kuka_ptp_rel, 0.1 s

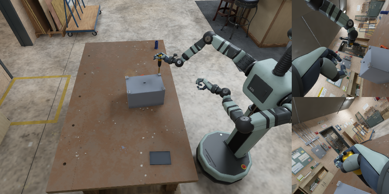R joints 127 52 -14 85 -35 60 45, 578 -606 385, 100 0 9, 0 -100 6, 0, tips 13 34 101, 18 37 103, 5 30 100, -10 38 102. L joints 79 -3 67 108 -38 54 -143, 392 -255 334, 67 -47 -57, -8 72 -69, 6, tips 14 -26 91, 15 -53 92, 5 -37 62, -9 -34 55. Torso joints 818. Base. Camera 1037 507 1251, -22 -63 -75, -95 33 0

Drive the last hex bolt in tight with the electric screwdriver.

L: GRIP(5.9)
